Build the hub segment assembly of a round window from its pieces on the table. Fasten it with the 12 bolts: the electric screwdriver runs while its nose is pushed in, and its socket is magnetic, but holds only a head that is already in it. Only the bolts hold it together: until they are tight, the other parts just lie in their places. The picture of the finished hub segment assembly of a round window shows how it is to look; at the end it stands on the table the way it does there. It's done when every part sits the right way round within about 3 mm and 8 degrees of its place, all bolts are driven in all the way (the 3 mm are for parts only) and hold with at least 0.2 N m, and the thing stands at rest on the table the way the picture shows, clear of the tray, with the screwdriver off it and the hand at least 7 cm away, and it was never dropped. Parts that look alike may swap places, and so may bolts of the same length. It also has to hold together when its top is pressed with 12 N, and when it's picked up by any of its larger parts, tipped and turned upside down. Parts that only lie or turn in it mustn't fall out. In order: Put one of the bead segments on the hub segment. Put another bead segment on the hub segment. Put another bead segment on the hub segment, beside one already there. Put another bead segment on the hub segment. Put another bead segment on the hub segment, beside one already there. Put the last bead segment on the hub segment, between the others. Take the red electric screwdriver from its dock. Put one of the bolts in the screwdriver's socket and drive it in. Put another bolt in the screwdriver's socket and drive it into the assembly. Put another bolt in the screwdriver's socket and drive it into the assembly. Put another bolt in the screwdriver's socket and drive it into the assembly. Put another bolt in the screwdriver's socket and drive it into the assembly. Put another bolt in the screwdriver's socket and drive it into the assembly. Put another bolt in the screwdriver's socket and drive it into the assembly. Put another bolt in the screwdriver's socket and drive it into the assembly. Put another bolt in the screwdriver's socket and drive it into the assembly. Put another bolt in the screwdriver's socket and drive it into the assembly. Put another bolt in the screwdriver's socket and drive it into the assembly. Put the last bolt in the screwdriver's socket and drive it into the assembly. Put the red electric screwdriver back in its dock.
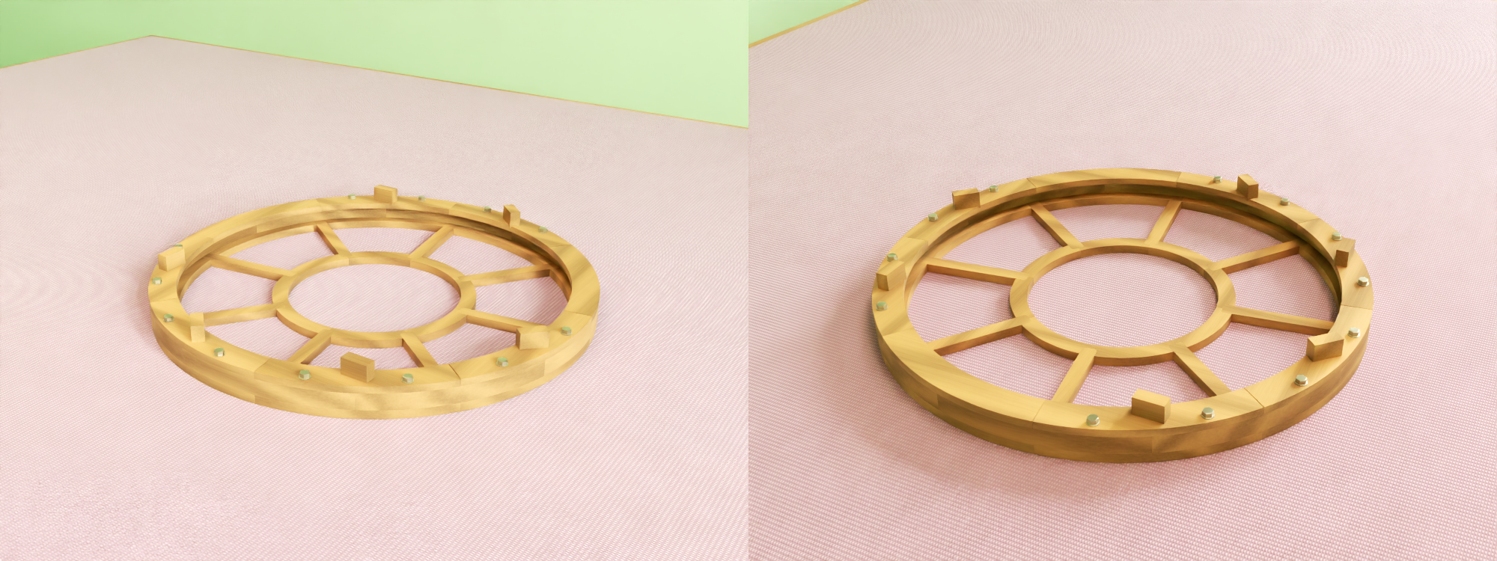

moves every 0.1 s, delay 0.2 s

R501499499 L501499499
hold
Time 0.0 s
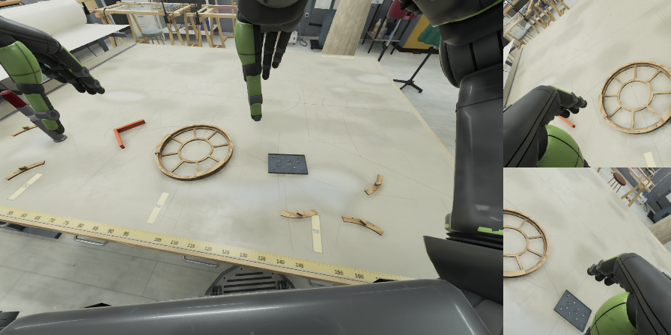C552 R497532316500600501495499600096t515488623i521606624m504606625r487607622l472604602e568512308 L423537316501600500507500400096t515512623i521394624m504394625r487393622l472396602e377502233 E496552

hold
hold
hold
hold
hold
hold
hold
hold
hold
L502499500
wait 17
R502497500 L501496499
R502491500e501492500 L501490499e500491500
R502483499e501483500 L502482500e500482500
R501476499e500476500 L502476500e500476500
R501473500e500473501 L501473499e499473500
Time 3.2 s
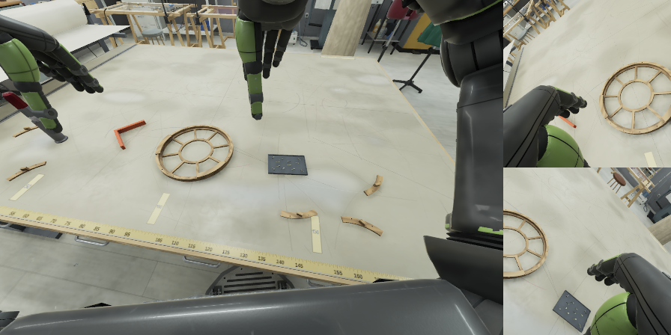C552 R497531316500600501495499600096t515488623i521606624m504606625r487607622l472604602e568513307 L423537316501600500507500400096t515512623i521394624m504394625r487393622l472396602e377504233 E496552

R501471500e500470501 L501470499e499470500
R501472499e500471502 L501471499e498470501
R501474499e500473503 L501474499e496472501
R502480499e501478504 L501480499e496476502
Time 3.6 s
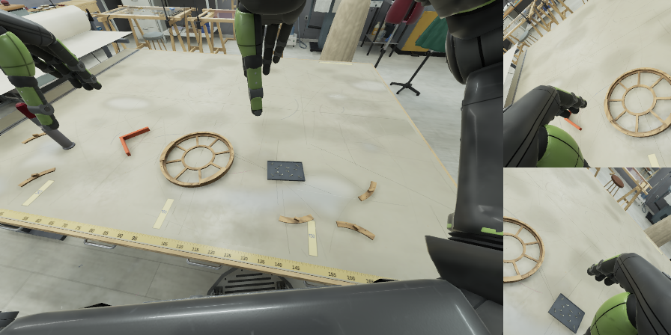C552 R497529317500600501495499600096t515488623i521606624m504606625r487607622l472604602e568512307 L423535316501600500507500400096t515512623i521394624m504394625r487393622l472396602e378503232 E496552

R502488499e501486505 L501488499e495484502
hold
hold
hold
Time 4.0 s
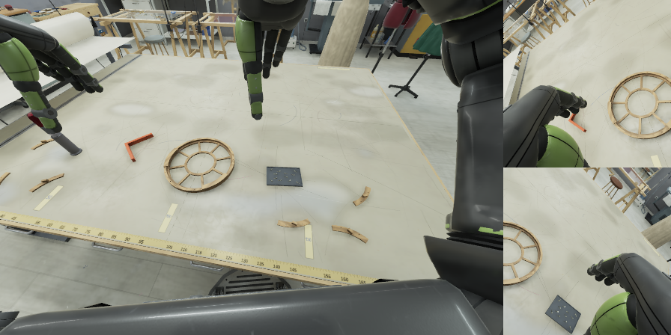C552 R497532316500600501495499600096t515488623i521606624m504606625r487607622l472604602e568513307 L423537316501600500507500400096t515512623i521394624m504394625r487393622l472396602e377503232 E496552

hold
hold
hold
E501499
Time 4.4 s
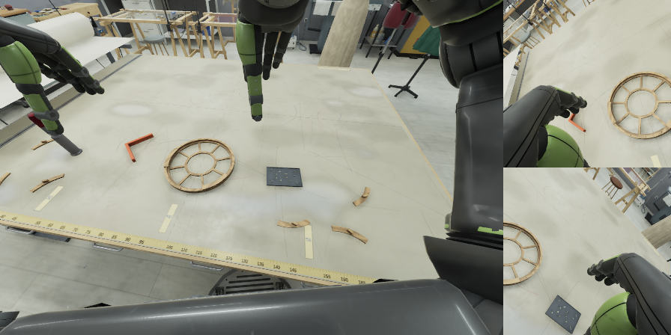C552 R497532316500600501495499600096t515488623i521606624m504606625r487607622l472604602e568512308 L423537316501600500507500400096t515512623i521394624m504394625r487393622l472396602e377503233 E496552

E506490
E514477
L502499499 E518470
E514477
hold
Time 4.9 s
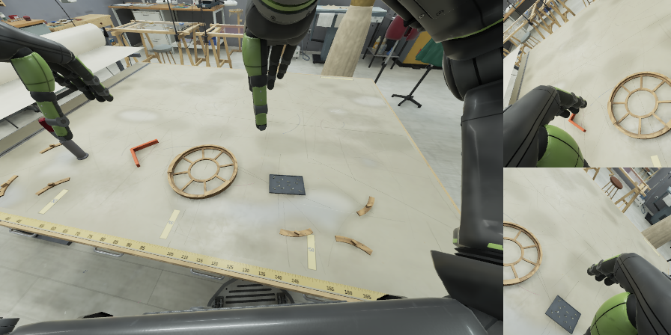C549 R500533315500600501498499600096t515488623i521606624m504606625r487607622l472604602e571513304 L426538317501600500503500400096t515512623i521394624m504394625r487393622l472396602e377504236 E498549

hold
hold
hold
hold
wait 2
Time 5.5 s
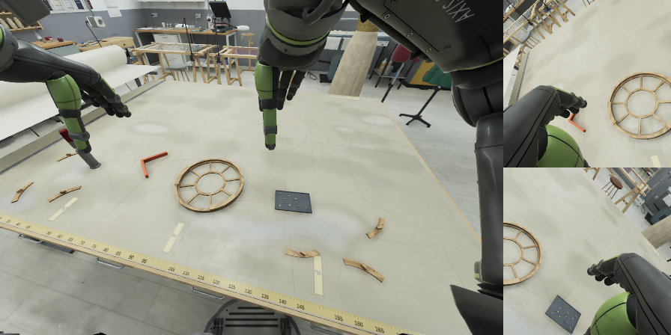C545 R503534314500600501502499600096t515488623i521606624m504606625r487607622l472604602e573515300 L429540319501600500499500400096t515512623i521394624m504394625r487393622l472396602e377505240 E500545

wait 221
L498499500501499500500
L491500504502498500500
L482503508504496500500
L474506511507494500500
L467510514508493500500e486523493
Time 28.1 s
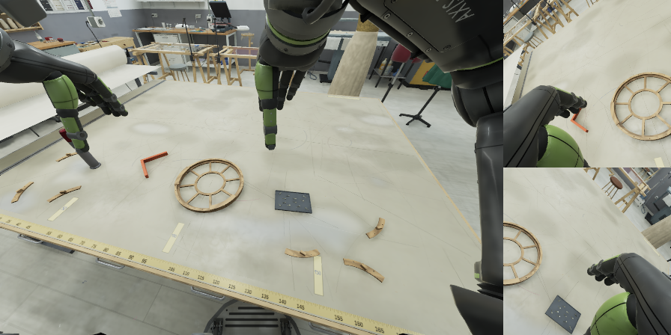C545 R503534314500600501502499600096t515488623i521606624m504606625r487607622l472604602e573515300 L426540321501600502502502400096t515512623i521394624m504394625r487393622l472396602e376506239 E500545

L463514516509493500500
L461519517510493500500e483535495
L462524519510493501500
L467529520510494502500
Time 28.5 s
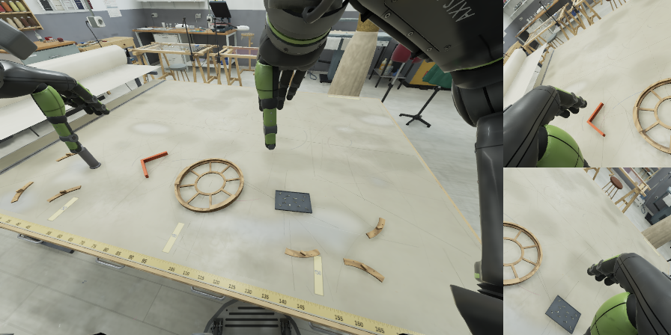C545 R503534314500600501502499600096t515488623i521606624m504606625r487607622l472604602e573515300 L410546328501599515512515402096t515512623i521394624m504394625r487393622l472396602e370517237 E500545

L474533521510495502500e488547504
L484534521510497502500
L494534522510499502500
L505532523511502503500e498547515
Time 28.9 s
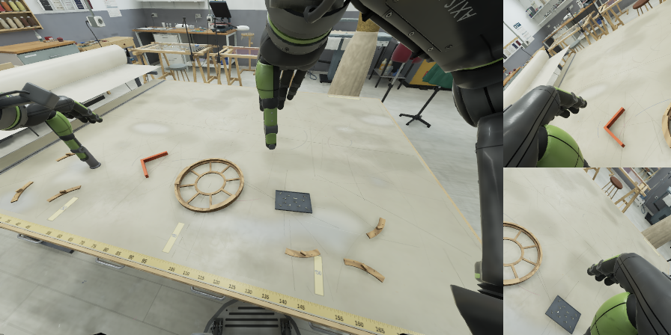C545 R504533314500600501502499600096t515488623i521606624m504606625r487607622l472604602e574514300 L397559339498595530520529407096t515512623i521394624m504394625r487393622l472396602e364535238 E500545

L515530522510504503500
L523525521510505503500e505543520
L528520519510505503500e506533520
L529513515509505503500e507527518
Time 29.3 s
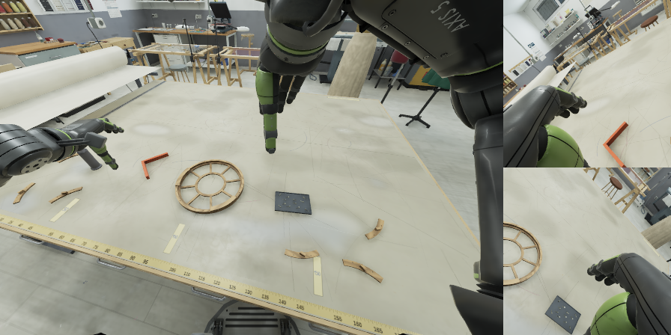C545 R504535314500600501502499600096t515488623i521606624m504606625r487607622l472604602e574515300 L401576350497589546514546412096t515512623i521394624m504394625r487393622l472396602e363562246 E500545

L528508511507506502500
L524506508506505502500e506516512
L518505505504504501500
L511500502503502500500
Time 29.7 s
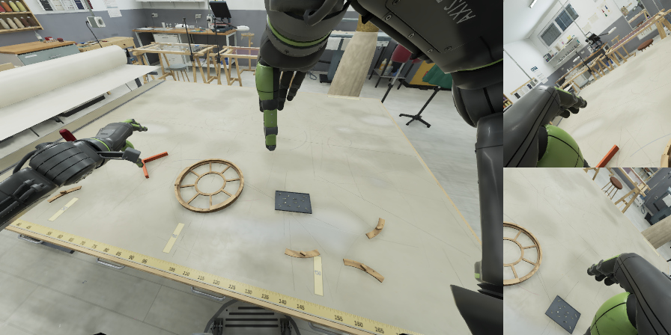C545 R504534314500600501502499600096t515488623i521606624m504606625r487607622l472604602e574515300 L412580356498584555506555417096t515512623i521394624m504394625r487393622l472396602e366570252 E500545

hold
L501499499
hold
hold
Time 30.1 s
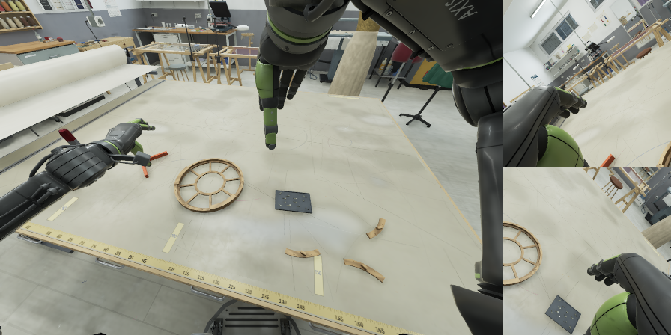C545 R504534314500600501502499600096t515488623i521606624m504606625r487607622l472604602e573514300 L416580357498582558504558419096t515512623i521394624m504394625r487393622l472396602e367573255 E500545

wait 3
R500500498500500501500
R498502498498500503500
R496504497495500507500
R494506495493500510500e507507502
R491507493491500513500
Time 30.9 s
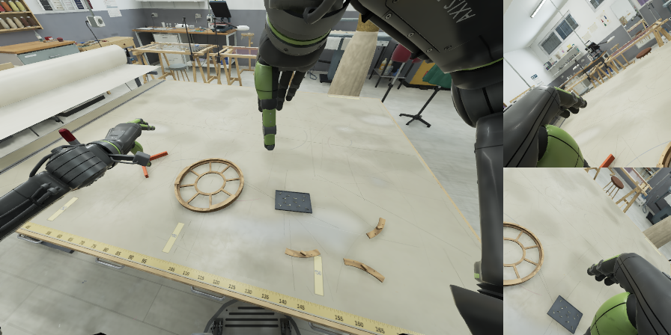C545 R502534314497600498502502600096t515488623i521606624m504606625r487607622l472604602e574516301 L415580358499582558504558418096t515512623i521394624m504394625r487393622l472396602e367573255 E500545

R488507491488501517500e509514503
R486507489484503520500e512517503
R484505486481504522500e513520503
R484501485478505525500e514523503
